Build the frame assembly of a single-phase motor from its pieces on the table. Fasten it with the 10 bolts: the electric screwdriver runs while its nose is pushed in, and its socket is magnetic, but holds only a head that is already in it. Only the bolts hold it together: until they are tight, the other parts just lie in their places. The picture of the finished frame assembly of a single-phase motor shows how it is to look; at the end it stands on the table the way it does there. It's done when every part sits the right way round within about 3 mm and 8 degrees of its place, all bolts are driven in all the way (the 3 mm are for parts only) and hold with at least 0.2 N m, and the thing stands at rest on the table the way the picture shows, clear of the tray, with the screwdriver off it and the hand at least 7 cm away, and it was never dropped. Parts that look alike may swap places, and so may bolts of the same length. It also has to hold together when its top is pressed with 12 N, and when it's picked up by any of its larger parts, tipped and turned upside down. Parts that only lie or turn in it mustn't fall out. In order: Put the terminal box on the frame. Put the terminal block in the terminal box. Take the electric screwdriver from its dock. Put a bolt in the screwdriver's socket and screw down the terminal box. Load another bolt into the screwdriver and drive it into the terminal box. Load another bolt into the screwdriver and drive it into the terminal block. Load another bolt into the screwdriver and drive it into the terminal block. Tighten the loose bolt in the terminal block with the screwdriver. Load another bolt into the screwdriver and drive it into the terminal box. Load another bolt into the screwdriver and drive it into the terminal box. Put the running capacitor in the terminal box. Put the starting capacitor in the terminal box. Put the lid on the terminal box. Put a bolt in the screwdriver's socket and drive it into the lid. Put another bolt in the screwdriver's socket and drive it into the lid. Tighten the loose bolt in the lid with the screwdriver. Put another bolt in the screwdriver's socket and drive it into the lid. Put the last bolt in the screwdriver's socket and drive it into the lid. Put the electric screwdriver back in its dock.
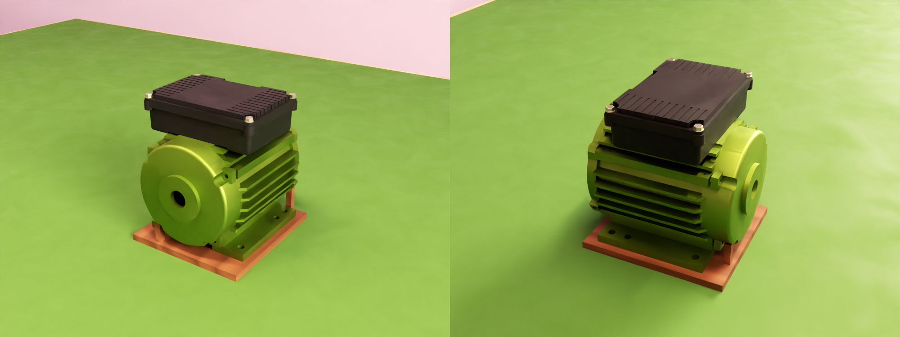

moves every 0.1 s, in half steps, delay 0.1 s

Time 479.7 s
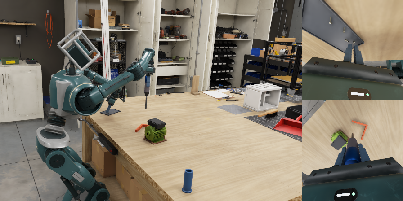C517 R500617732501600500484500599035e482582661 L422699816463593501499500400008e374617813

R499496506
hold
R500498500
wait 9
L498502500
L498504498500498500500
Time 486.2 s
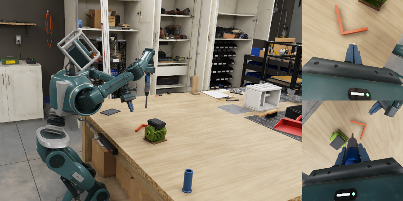C517 R500617733501600500484500599035e482583662 L483674752541580456427500432002e391619809

L577476413471530474500
L570476421472528476500
L560480431473524479500
L544486449480518486500
L527492467488512490500
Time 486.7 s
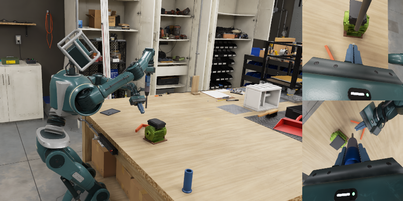C517 R500617733501600500484500599035e482583663 L498669735541562433414500448002e406631801

L516494480491508496500
L508498490
L503500495498500498500
L500500500500500498500
hold
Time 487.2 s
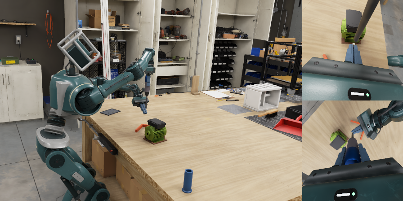C517 R500617733501600500484500599035e482583663 L500668732540558429413500451002e408634799

L500500500
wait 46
R500506498
R500516498
R500520498
R500518498
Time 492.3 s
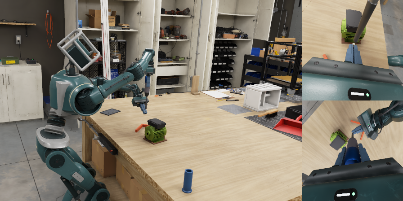C517 R500620733501600500484500599035e483584661 L500668732540558429413500452002e408634799

R500512498
R502508500500504500500 L500498500
R500506500500544500500
R500504500500586500500
R500502498500586500500
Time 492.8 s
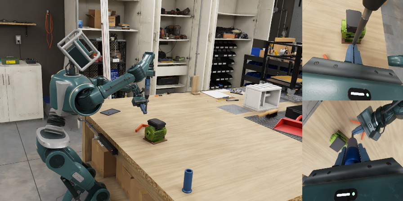C517 R500623733501600500515500599035e484584661 L500668732540558429413500452002e408633799

R500500498500556500500
R498498498500488500500e499494496
R498498500500424500500
R500498500500390500500
R500498500500382500500
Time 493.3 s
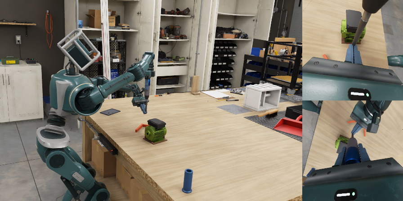C517 R500623733501600500491500600034e484585660 L500668732540558429413500452000e408633799

R500498500500384500500
R500498500500392500500
R500498500500470500500e500498500
R500498500500560500500
R500498498500608500500
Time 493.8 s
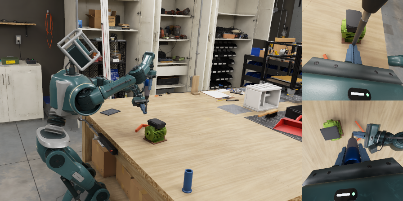C517 R500623733501600501441500581035e485586660 L501668732540558429413500452001e408633799

R500498498500616500500
R500498500498618500500e488482501
R498498500498612500500
R500496500498574502500 L498498498
R500496500500528500500
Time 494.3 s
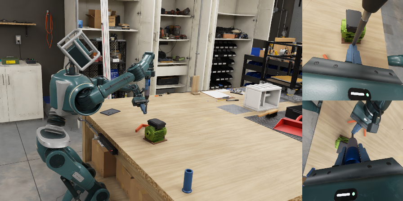C517 R501623733501600499541501591035e483583660 L500668732540558429412500452000e408633799

hold
R500496500 L500500500
hold
hold
hold
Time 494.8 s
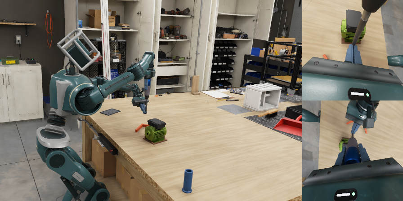C517 R501623733501600499544501590035e483583660 L500668732540558429413500451002e408633799

hold
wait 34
L500502500500500500515
L500502500500500500508
hold
hold
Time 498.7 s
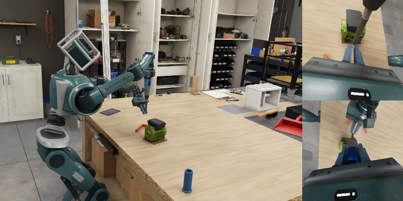C517 R501623733501600499544501590035e483583660 L500668732540558429413500452009e408633799

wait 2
R500496500 L498498500
R502484498502498500500 L491500514
R506474492502490500500 L481504533502496502500
R525478476500472500500 L465510553507486505500
R546490459500452500500 L450516569514474509500
R559498446500438500500 L438520582520460516500
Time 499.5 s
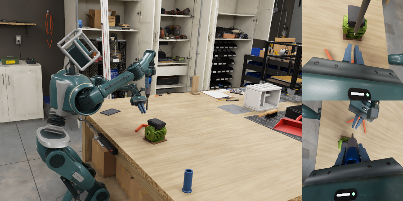C517 R504619729501600500530500595035e484583657 L495670741543561434416500445009e398630806

R561500445500436500500 L433520587524448523500
R548508458500448500500 L430522592525444527500
R531516475500464498500 L427522594523442530500e440444518
R512522489500482498500 L426520591517442531500
R503524495 L426516589516442533500
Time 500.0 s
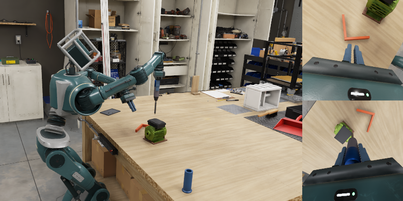C517 R516623719502600500484500599035e488587650 L475676768549584476456500410009e380616812

R500520498 L424520589512442536500
R500512500 L425522587508442537500
L422522583503442538500e474488502
L419520584501442539500
L416518583497442540500
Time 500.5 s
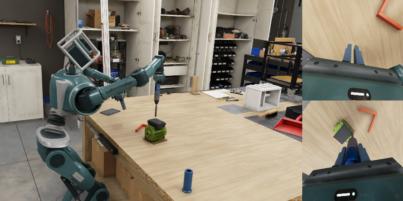C517 R517626718502600500484500599035e489589649 L456681789528596501503500400009e370613813

L415516579492442539500
L415516579488442538500
L417516576485442534500
L420520573482444531500e475504499
Re496494501 L429524565479448527500
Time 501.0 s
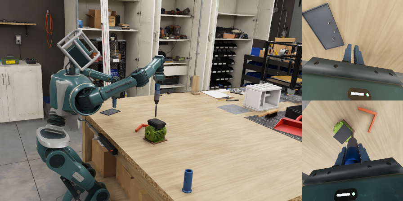C517 R517626718502600500484500599035e489589649 L433686810495600497554500416009e362615814

L447536549484460520500
L464548533489474515500
L483548516495488507500
L495540505
L498528500500500500500
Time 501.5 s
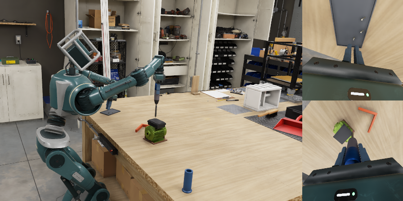C517 R517626718502600500484500599035e489588649 L423698820484597483575501433009e362618814

L500516498
hold
L500502500
hold
hold
hold
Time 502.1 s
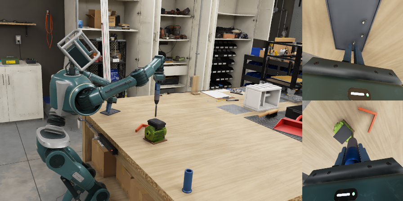C517 R517626718502600500484500599035e489588649 L423700820484597482575500433009e363619814

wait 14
R500500498 L500504498
R499500494 L500508498
R498502492 L500512498
R499502496 L500510498
R500502498 L500510498
R500502500 L500508500
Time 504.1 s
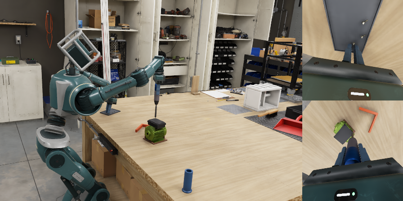C517 R516627717502600500484500599035e489588648 L423702819484597482575500433009e364620814

R500502500 L498506500
R500496500 L500500500
hold
hold
hold
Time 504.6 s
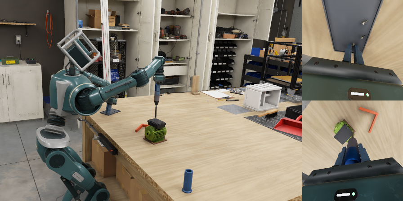C517 R516627717502600500484500599035e489588648 L423703819484597482575500433009e364620814

hold
hold
R500498500
R500500500
R500504500
hold
R500498500
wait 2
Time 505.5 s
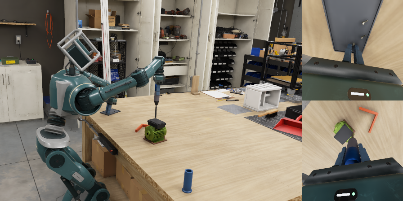C517 R517627717502600500484500599035e489588648 L423703819484597482575500433009e364620814

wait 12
R500496500
R502494500
R502494502
R501496506
hold
hold
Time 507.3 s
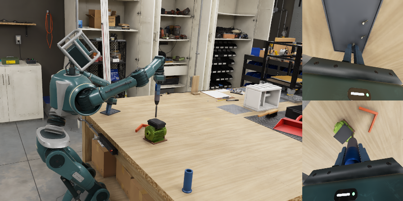C517 R517627718501600500484500599035e489588649 L423703819484597482575500433009e364620814

R500502500
hold
R500504500
R498502500
R498502500
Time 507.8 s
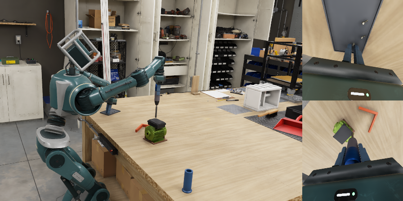C517 R517628718502600500484500599035e489589649 L423703819484597482575500433009e364620814

R498502500
hold
hold
hold
hold
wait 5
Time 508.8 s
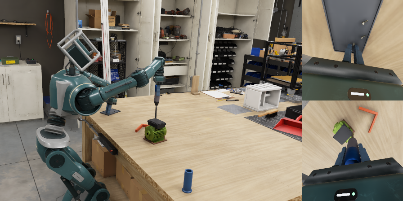C517 R517629718501600500484500599035e489589649 L423703819484597482575500433009e364620814

hold
hold
hold
R500498498
hold
hold
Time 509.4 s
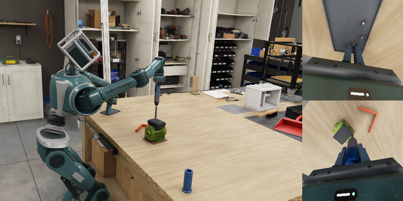C517 R517629718502600500484500599035e490589648 L423703819484597482575500433009e364620814

hold
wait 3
R500498500498500500500
hold
hold
R498498498
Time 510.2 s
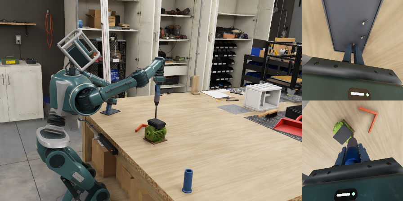C517 R517629718501600500484500599035e490589649 L423703819484597482575500433009e364620814

hold
hold
L500500500500500500491
R500500500
R500502500
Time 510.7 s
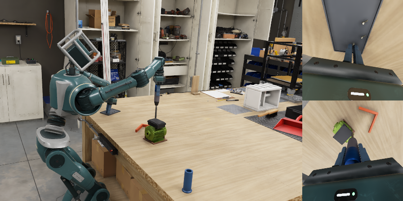C517 R517629718502600500484500599035e490589649 L423703819484597482575500433002e364620814

R500508500
R500510498
hold
R502508500
hold
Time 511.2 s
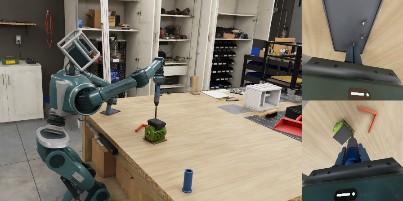C517 R517629718501600500484500599035e490589649 L423703819484597482575500433002e364620814

hold
hold
hold
hold
R500506500
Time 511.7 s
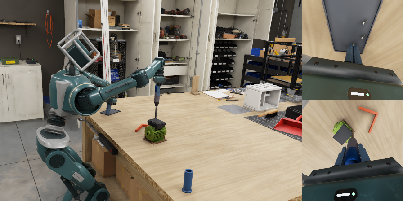C517 R517629718501600500484500599035e490590649 L423703819484597482575500433002e364620814

R500502500
hold
hold
hold
hold
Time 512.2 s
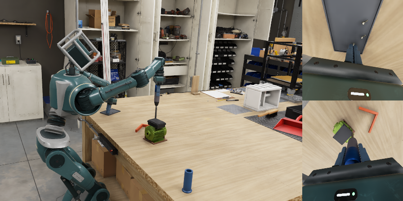C517 R517629718501600500484500599035e490589649 L423702819484597482575500433002e364620814

hold
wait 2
R500494498 L500486500
R500480498 L502468500
R496458501 L505454497502502498500
R489440507 L508448490503508497500
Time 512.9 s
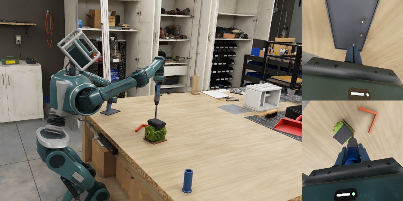C517 R516624718501600500484500599035e489588650 L423695819485597484574500432002e362618814

R471450527 L521454477508518492500
R451470546 L540464460513528487500
R442484554 L559472442517540478500
R447490547 L572478428520550471500
R459492536 L578480421519556465500e524486499
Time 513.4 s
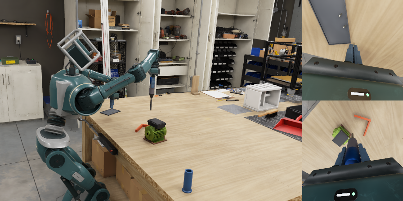C517 R505618729501600499484501599035e484584659 L435687807497600499551501414002e364615814

R471494525 L582482418514556464500
R481494517 L582484418510554463500
R488496511 L585484415508556461500
R495498505 L583482414503556460500
R498498502 L584478409499556459500e536502496
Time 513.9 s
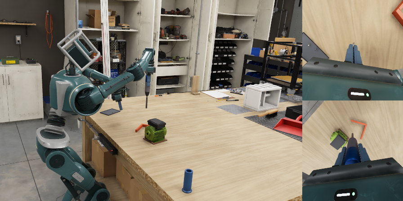C517 R500617733501600500484501599035e482583662 L461682782536593499496501400002e373614813

L584478409495556460500
L583478414491554461500
L581478412485556462500
L578474411481556463500e545520490
L575474407480554466500
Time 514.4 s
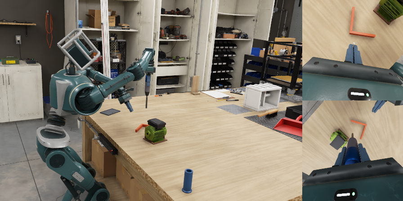C517 R500617733501600500484501599035e482583662 L480675759556577469452500413002e384617811

L575474407476554466500
L572476410475554469500
L565478418473550473500
L551482433475540481500
L533486454481528488500
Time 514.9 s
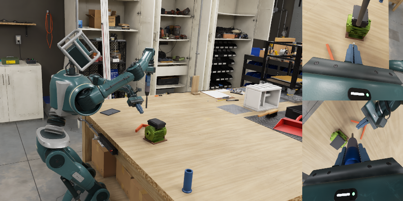C517 R500617733501600500484501599035e482583662 L498668735547550427416500446002e401635804

L520492471490518492500
L513496483495510495500
L506498492
hold
L500500500500500500500
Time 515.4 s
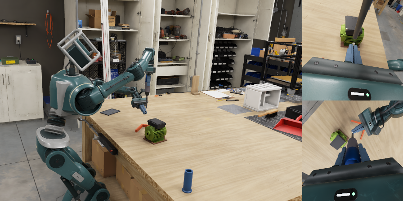C517 R500617733501600500484501599035e482583662 L500668731543546423413500451002e405639800

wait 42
R498506498
R497516497
R499518496
R500516498e504500491
R500510498 L498498500
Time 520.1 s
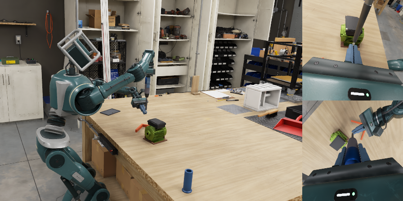C517 R500621733501600500484501599035e484584661 L500667731543546423413500451002e405639800

R500506498500502500500
R500504500500538500500
R498502500500584500500
R498500500502588500500
R498500500502562500500
